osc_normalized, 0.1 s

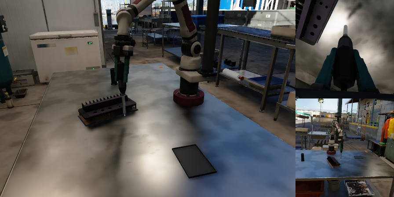R 392 135 211, 14 13 -98, -70 72 0, 33. Camera 518 965 480, -25 -88 -40, -96 29 -2

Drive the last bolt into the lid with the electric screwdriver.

[0.099, -0.073, 0.036, -0.012, 0.011, 0.002, 1.00]
